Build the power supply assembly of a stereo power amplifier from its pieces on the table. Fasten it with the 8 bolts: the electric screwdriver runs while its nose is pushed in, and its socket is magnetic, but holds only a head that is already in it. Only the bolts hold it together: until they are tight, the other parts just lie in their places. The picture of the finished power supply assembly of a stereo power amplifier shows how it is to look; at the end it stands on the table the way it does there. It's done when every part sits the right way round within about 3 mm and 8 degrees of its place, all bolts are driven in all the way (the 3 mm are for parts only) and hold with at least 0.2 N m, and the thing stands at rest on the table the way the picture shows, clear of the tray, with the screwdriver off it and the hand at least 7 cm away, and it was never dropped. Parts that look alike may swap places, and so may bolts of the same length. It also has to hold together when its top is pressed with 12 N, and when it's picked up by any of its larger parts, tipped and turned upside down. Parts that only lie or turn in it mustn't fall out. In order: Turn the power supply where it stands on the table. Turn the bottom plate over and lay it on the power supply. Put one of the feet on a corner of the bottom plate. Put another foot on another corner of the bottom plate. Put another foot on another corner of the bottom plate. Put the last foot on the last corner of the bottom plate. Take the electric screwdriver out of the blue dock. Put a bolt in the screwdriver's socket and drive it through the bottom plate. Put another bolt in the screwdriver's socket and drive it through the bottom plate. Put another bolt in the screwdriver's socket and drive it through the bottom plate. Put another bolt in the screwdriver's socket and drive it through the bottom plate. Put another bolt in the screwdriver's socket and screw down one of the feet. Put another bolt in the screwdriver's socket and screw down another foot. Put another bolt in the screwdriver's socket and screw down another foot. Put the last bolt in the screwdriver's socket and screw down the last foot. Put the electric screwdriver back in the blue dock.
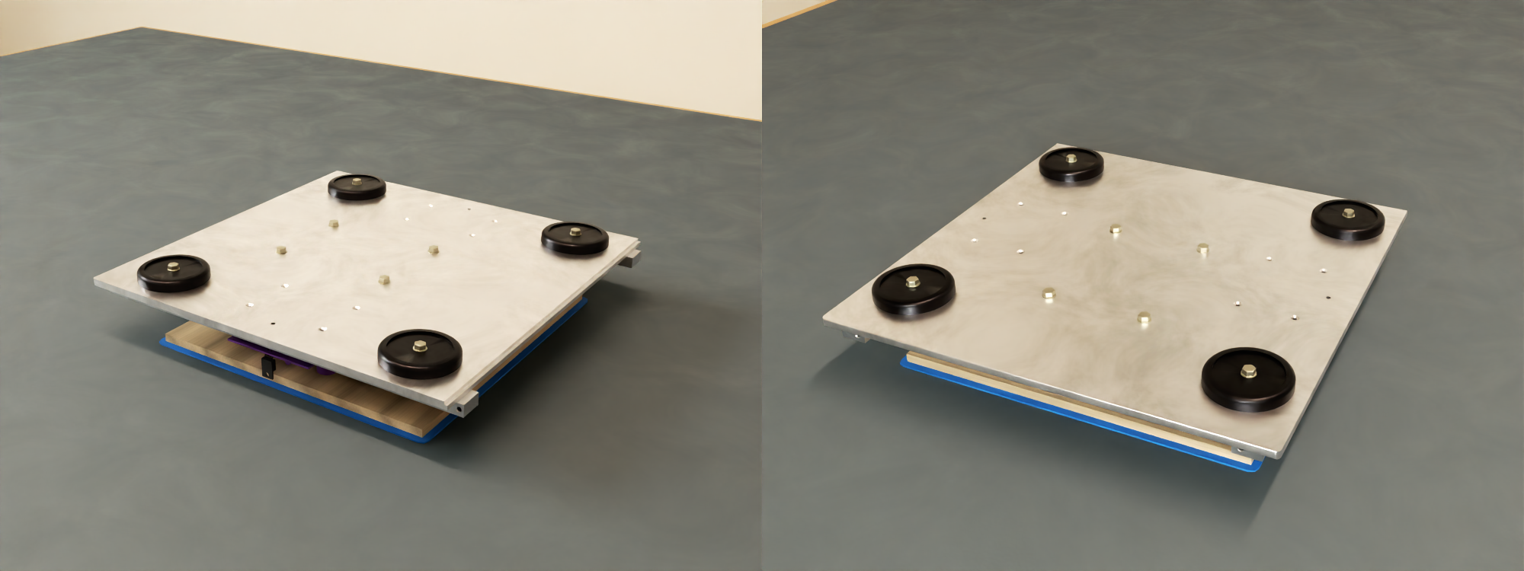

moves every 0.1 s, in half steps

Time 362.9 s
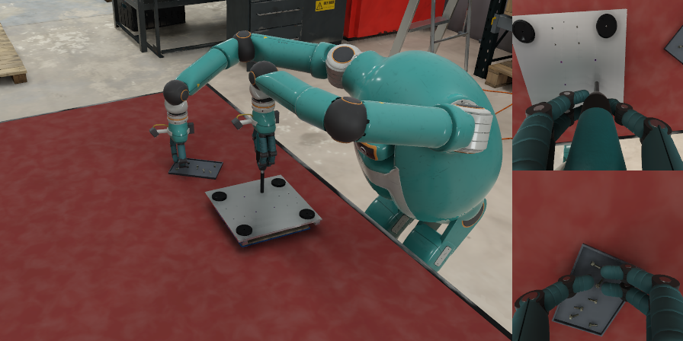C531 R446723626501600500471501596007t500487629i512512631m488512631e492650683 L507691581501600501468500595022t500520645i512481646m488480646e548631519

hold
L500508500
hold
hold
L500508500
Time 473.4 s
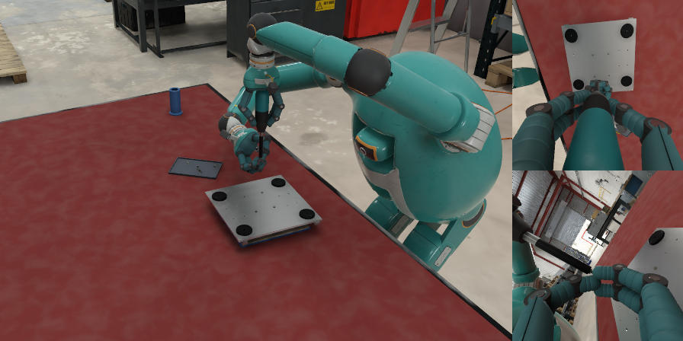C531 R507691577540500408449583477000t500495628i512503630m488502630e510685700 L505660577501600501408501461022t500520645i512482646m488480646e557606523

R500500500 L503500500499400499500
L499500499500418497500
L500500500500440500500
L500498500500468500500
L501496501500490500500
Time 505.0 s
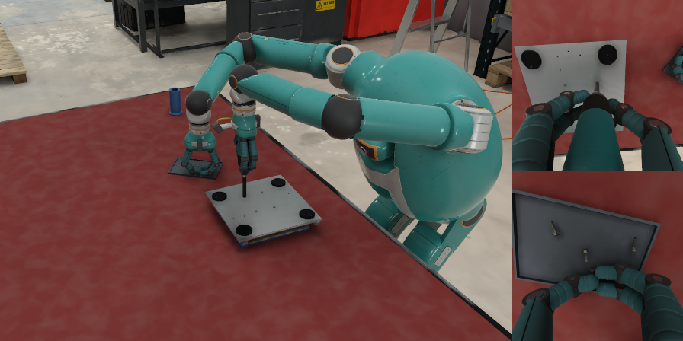C531 R462728620501600500600499508000t500493629i512505630m488505630e493652685 L494692576501600499468501595022t500520645i512481646m488480646e547631523

Rt500503498i500497498m500496498
R500502500t500505497i500496498m500495498
Rt500503498
R500502500t500501499i500499499m500499499
Ri500499500
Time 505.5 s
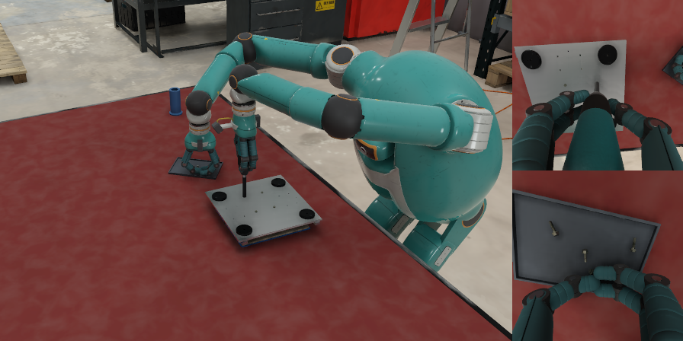C531 R462728620501600500600499508000t500494628i512504629m488503630e493652685 L494692576501600499468501595022t500520645i512481646m488480646e547631523

R497504500
hold
R500502500
hold
hold
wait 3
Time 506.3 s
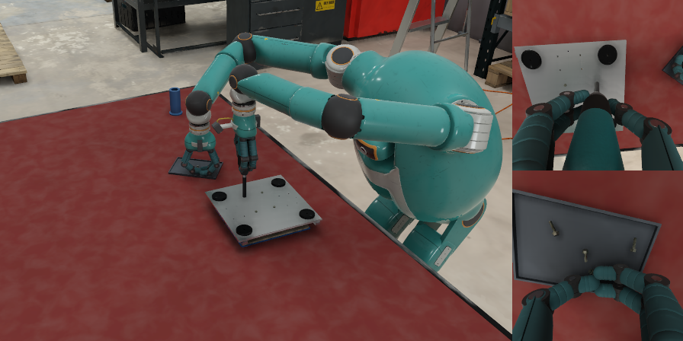C531 R462728620501600500600499508000t500494628i512504629m488503629e493652685 L494692576501600499468501595022t500520645i512481646m488480646e547631523

Re505540509
R499500501
R499498501500500500500
R499490499i500499500m500499500 L500508500
R500482500
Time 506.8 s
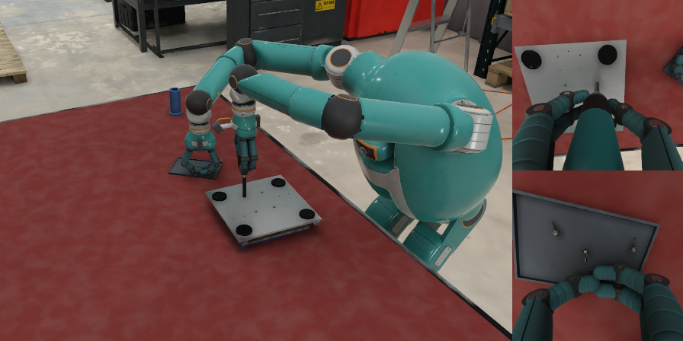C531 R462728620501600500600499508000t500494628i512504630m488503629e494656686 L494692576501600499468501595022t500520645i512481646m488480646e547632523

R499482501 L500510500
hold
hold
hold
hold
hold
R500500500
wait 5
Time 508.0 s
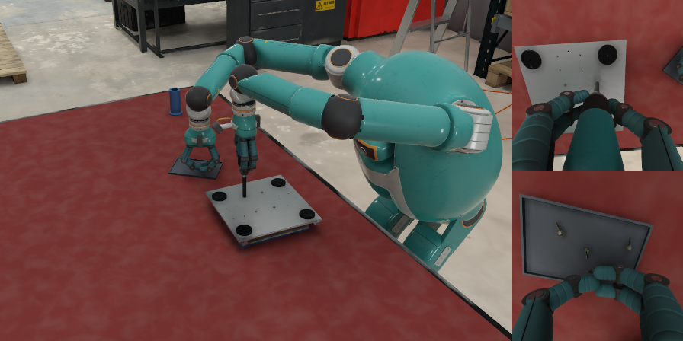C531 R462725620501600500600499508000t500494628i512504630m488503630e494655687 L494692576501600499468501595022t500520645i512481646m488480646e547632523

hold
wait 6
R500500500500498500500 L500508500
R502492496497494500500 L500504500
R507480490490486498500 L500494500
R520464481479466495500 L501480501500502500500
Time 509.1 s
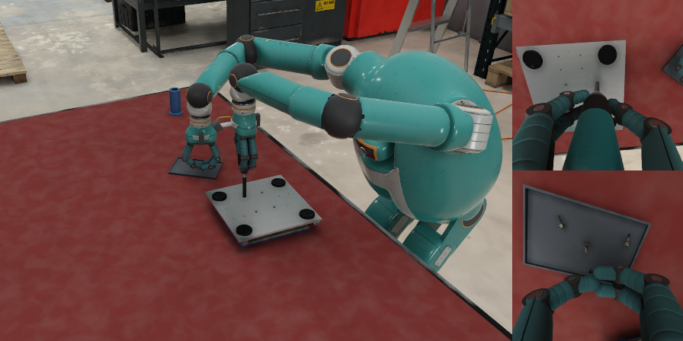C531 R463722618502600494599499517000t500494628i512504630m488503630e495654688 L494690576501600499468501595022t500520645i512481646m488480646e547631523

R534452471466448493500 L501464501500504500500
R542444463456434494500 L504444499501508501500
R548444458449426498500 L506442497500512500500
R547448454443426506500 L507444496500514500500
R545454455440426512500 L509444495500516500500
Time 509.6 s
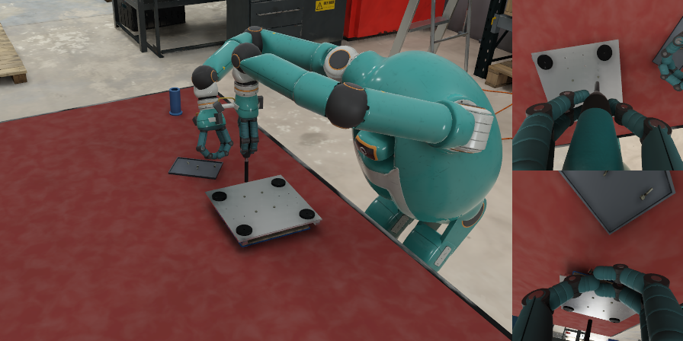C531 R476707606517588456568521570000t500494628i512504630m488503630e500650697 L496677575501600499478501597022t500520645i512481646m488480646e548625523

R547458456437430518500 L509442495500518500500
R550462456434436523500 L509440495500520500500
R550466456432440530500 L512444495500524500500
R550468456429444536500e515530519 L513446493500528500500
R551474455426452541500t500502499 L516448488500532500500
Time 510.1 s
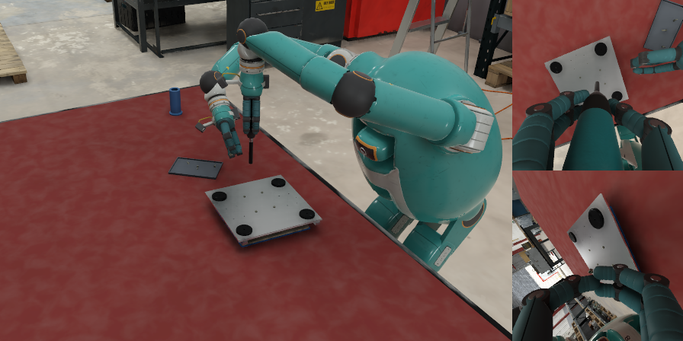C531 R490696593532556424511578562000t500494628i512503630m488503630e505654703 L499661573500600499501501600022t500520645i512481646m488480646e551618522

R550480454426458544500i500498499m500498499 L519448488500534500500
R548486452425466548500t500503499 L521460494500536500500
R548492452423472550500m500497499 L521476499500532500500
R548496455428480548500t500504498i500497499 L518492508499522499500
R544498459435488544500i500497498m500496498 L516502518499512499500
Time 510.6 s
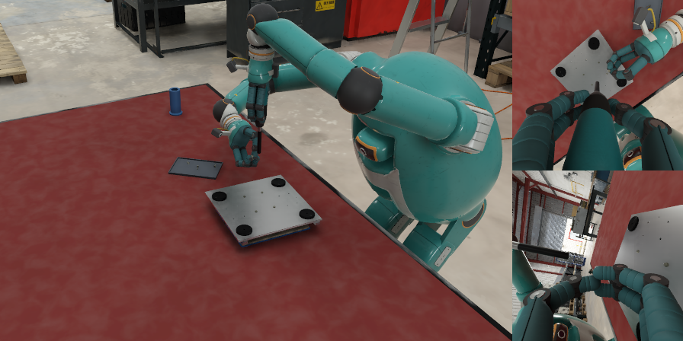C531 R503692580539513409460592496000t500495628i512503630m488503630e511685702 L504654573500600499528501596022t500520645i512481646m488480646e553615520

R534500471451494532500t500505497i500496498 L515508522
R520502484468496522500 L515508522
R509502492485498511500 L511506515
R503500497 L505502509
Ri500496498 L503500506
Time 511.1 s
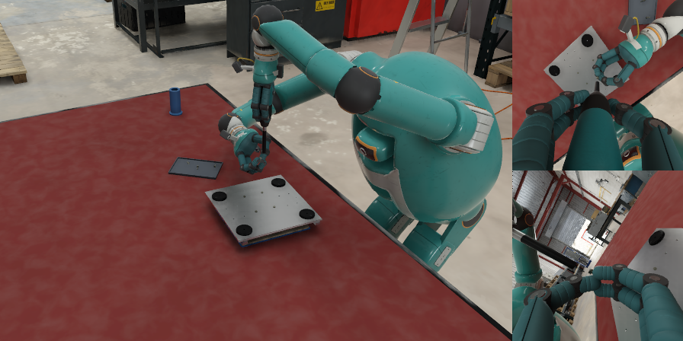C531 R507691577540500408448583477000t500495628i512503630m488502630e518701696 L507656577500600499529501596022t500520645i512481646m488480646e553616521

hold
hold
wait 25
L499502499
L492510500
L489516500
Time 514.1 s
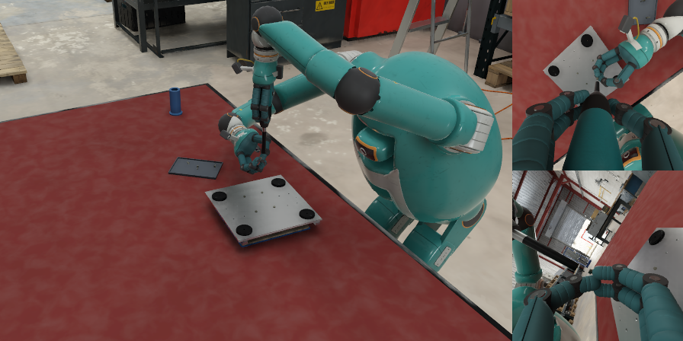C531 R507691577540500408449583477000t500495628i512503630m488502630e518700696 L507657577500600499529501596022t500520645i512481646m488480646e552616521

L493518501
L496514501
L499506501
L501502499501490501500
L501500499501464501500
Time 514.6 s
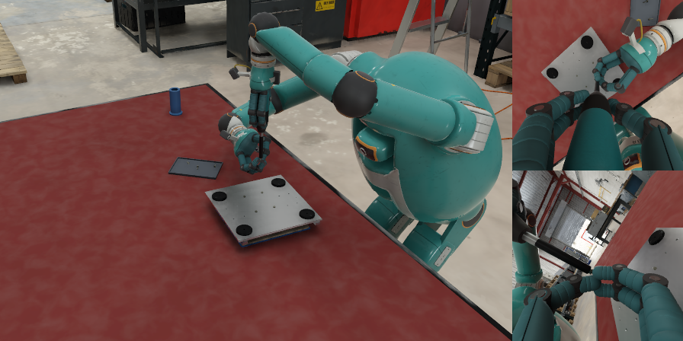C531 R507692577540500408449583477000t500495628i512503630m488502630e518700696 L505661577500600499526501597022t500520645i512481646m488480646e552618521

L499500499500436500500e506484503
L499498501500412500500
L499498499500398500500
Ri500497498 L500498497500392500500
Rt500504498 L500498497500390500500
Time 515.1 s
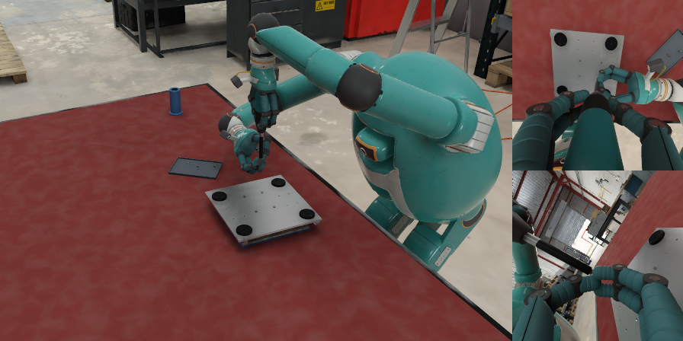C531 R507691577540500408449583477000t500495628i512503630m488502630e518700696 L505661577500600500446500584022t500520645i512481646m488480646e553614522

L500498497500390500500e510476505
L500498497500390500500
Rm500497498 L501500499500390500500
L501500499500392500500
Rt500503498 L501498499500390500500
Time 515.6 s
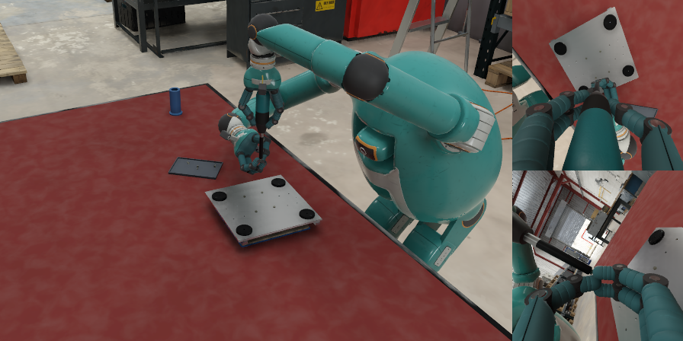C531 R507692577540500408449583477000t500496628i512503630m488503630e518700696 L505661576501600500400501495022t500520645i512481646m488480646e556608522

L501500499500392500500e512474510
L501500499500396500500
L503498500500406500500
Ri500497498 L501500499500424500500
L500500500500448500500
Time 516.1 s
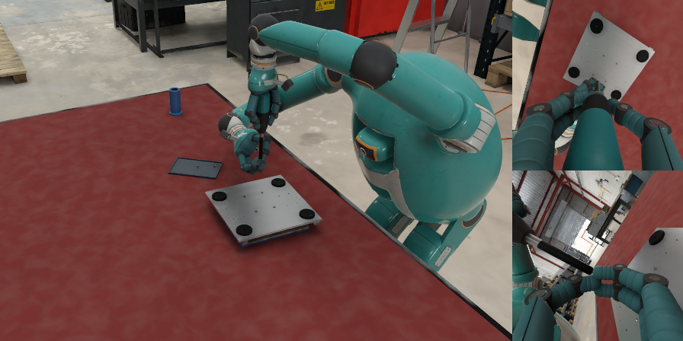C531 R507691577540500408449583477000t500496629i512503630m488503630e518700696 L505661576500600501443501418022t500520645i512481646m488480646e559602524

L501500499500474500500
L500496500
L500496500
hold
hold
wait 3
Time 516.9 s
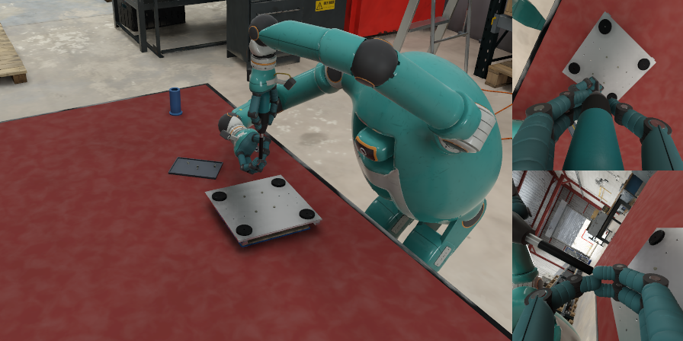C531 R507691577540500408449583477000t500496629i512503630m488503630e518700696 L505661576500600501452501412022t500520645i512481646m488480646e560602524

hold
L500498500500514500500
L500498500500540500500
L499498499500568500500
L497498500500592500500
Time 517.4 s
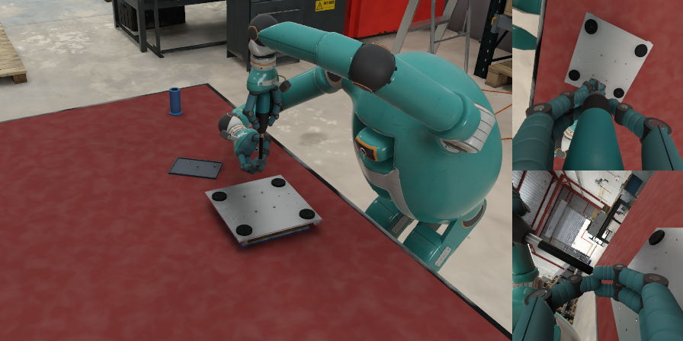C531 R507691577540500408449583477000t500496629i512503630m488503630e518700696 L505661576501600501423501436022t500520645i512481646m488480646e559604523

L499498501500606500500e489518497
L501500501499610501500
L501500504499610501500
L498500504499610499500
L498500504499610499500
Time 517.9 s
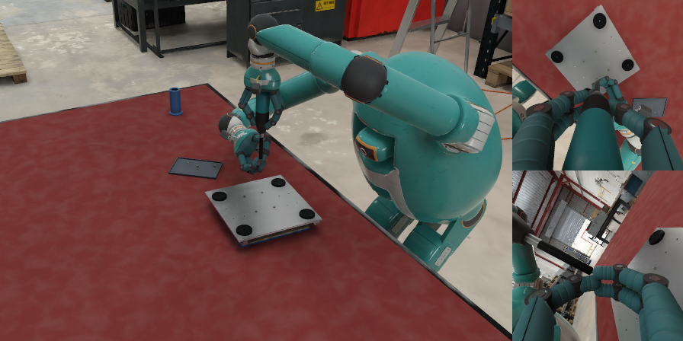C531 R507692577540500408449583477000t500496629i512503630m488503630e518700696 L505661577501600499406501535022t500520645i512481646m488480646e555610522

L500500503500608500500
L501498501501608499500
L500498503500610497500e493516498
L501500501500608500500
L501500501500604500500
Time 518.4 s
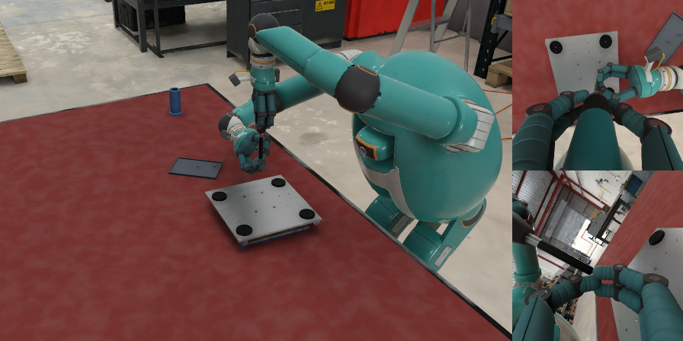C531 R507692577540500408449583477000t500496629i512503630m488503630e518700696 L505661577500600499482501598022t500520645i512481646m488480646e553615522

L503502500500592500500
L503500500500572500500
L500500500499546499500
L500498500499520499500
L500496500
